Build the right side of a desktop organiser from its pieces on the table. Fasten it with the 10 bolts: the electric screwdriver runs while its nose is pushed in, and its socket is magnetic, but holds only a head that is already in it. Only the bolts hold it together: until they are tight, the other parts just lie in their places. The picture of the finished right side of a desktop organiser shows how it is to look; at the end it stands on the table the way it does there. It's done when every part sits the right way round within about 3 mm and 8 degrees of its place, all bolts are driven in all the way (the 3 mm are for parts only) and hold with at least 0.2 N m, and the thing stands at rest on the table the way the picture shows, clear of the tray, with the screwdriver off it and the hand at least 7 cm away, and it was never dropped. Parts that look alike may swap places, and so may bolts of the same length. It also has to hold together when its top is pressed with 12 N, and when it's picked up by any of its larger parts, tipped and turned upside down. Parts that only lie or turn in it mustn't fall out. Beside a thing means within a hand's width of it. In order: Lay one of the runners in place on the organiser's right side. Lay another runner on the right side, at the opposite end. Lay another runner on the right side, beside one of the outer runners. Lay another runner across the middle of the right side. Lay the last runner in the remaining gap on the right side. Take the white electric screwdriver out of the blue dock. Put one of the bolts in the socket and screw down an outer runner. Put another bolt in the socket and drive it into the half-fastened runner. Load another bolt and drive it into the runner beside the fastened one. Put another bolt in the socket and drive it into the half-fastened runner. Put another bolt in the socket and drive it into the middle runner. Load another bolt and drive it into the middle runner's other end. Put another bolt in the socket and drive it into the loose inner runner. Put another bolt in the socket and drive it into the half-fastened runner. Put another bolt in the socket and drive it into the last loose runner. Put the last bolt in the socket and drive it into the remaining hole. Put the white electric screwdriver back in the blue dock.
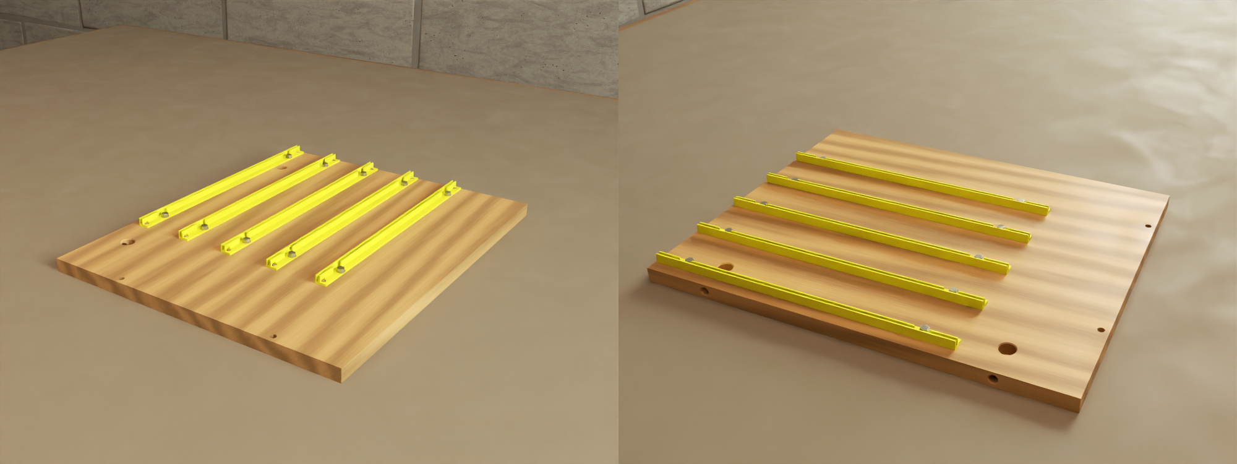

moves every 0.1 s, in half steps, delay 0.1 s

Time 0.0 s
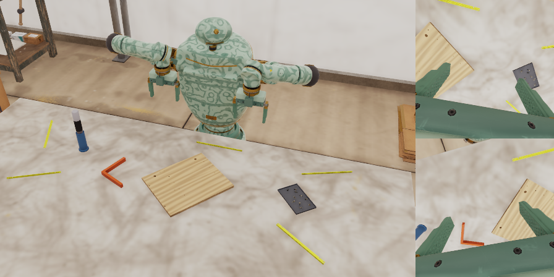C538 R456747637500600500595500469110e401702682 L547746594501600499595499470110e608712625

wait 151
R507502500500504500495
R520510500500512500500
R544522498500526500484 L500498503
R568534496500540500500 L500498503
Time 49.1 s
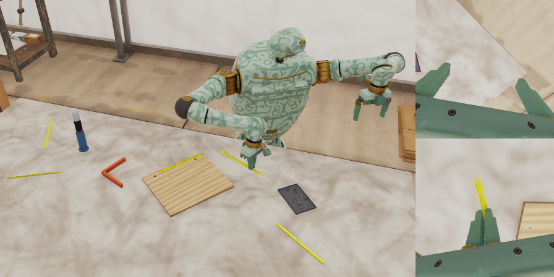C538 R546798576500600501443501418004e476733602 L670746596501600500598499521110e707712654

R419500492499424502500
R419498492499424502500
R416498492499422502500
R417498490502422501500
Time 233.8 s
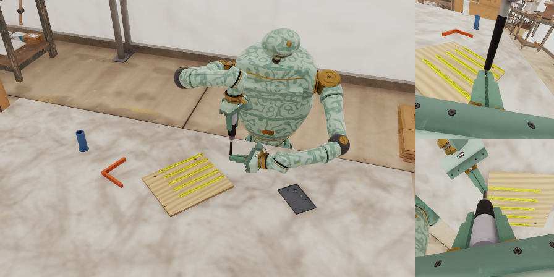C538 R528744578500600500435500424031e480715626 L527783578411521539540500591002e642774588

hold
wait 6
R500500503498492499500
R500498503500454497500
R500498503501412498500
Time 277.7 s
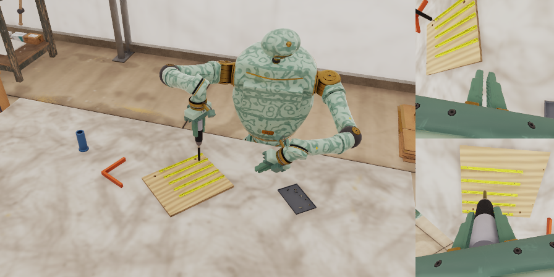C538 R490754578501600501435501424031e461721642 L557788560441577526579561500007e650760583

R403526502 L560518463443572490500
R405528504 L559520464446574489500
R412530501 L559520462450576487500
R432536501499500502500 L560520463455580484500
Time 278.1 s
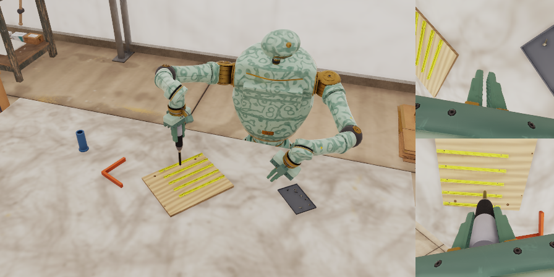C538 R472759579501600501435501424031e457724647 L568791553456588519570546445007e650759582

R455536504 L562518464459580482500
R480528503 L562516464464582481500
R496520502 L563516462467584480500
R502508501 L560514463471586478500
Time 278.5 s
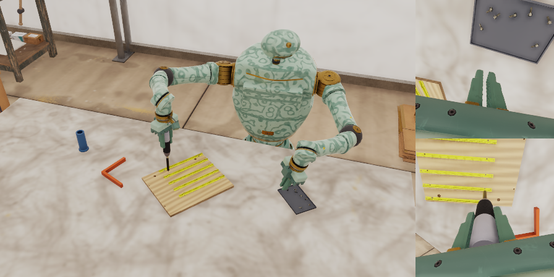C538 R461767579500600501435501424031e455728649 L581795544476597511528517406007e650758582

L558518466475582476500
R502496501 L549526472482570477500
L538536479489552482500
L521538488493530490500
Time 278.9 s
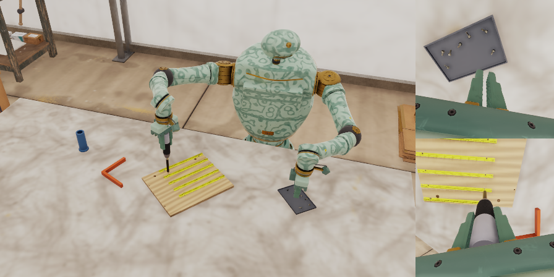C538 R461769579500600501435500424031e455728650 L594800536497600501468500405007e648760582

L507532498
L500516503
hold
hold
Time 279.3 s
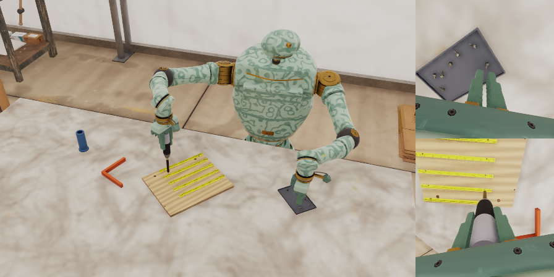C538 R461769579500600501435501424031e455728650 L595806535500600499460499408007e648763583

hold
hold
hold
hold
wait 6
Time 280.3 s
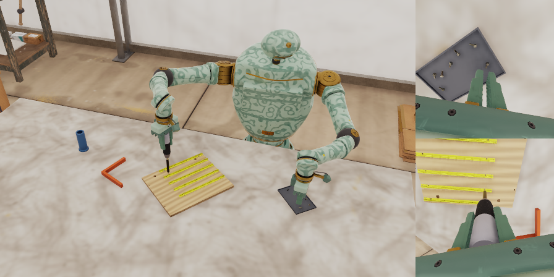C538 R461769579500600501435501424031e455728650 L595806535500600499460499408007e649763583

hold
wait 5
R502500501 L500504500
R503508500 L500512500500502500500
R503512500 L500520500
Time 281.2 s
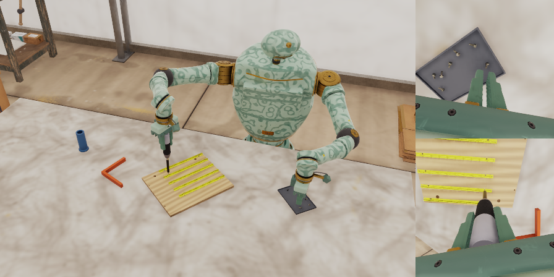C538 R461769579500600501435500424031e455729649 L595807535500600499460499408007e648763583

R502512501 L500524500500502500500
R502508501 L499522502500502500500
R500506503 L499516502
R500502503 L499510502
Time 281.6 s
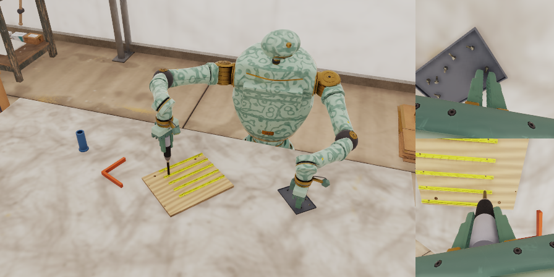C538 R461772578500600501435501424031e454730649 L595811535500600499459499409007e648766584

R500502503 L502506501
L502504501
R502500501
hold
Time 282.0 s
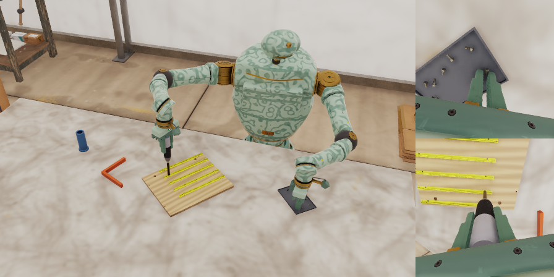C538 R461773579500600501435501424031e454731650 L595813535500600499459499409007e647767584

L499500502
L499500502500500500492
hold
L502500501
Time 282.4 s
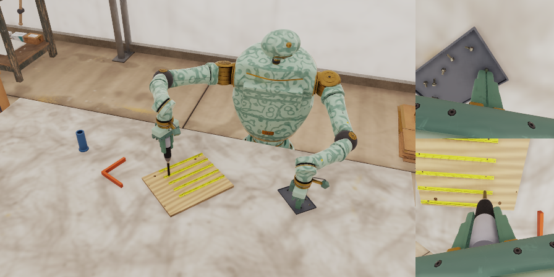C538 R462773579500600501435501424031e454731650 L595813535500600499459499409001e647767584

hold
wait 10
R499498502
R502500501
R502502501
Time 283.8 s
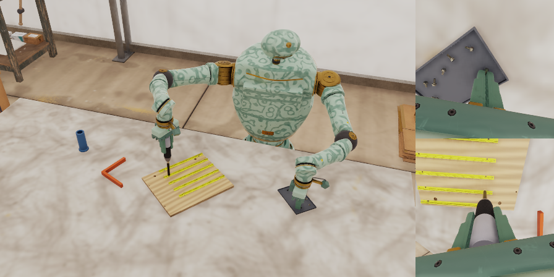C538 R461774579500600501435501424031e454731650 L595813535500600499459499409002e647767584

hold
R499500502
R500500503
hold
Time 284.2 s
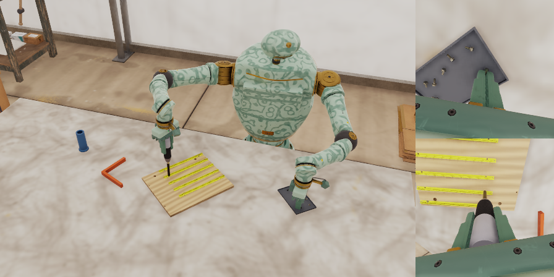C538 R461774579500600501435501424031e454731650 L595813535500600499459499409002e647767584

hold
R500500500
hold
hold
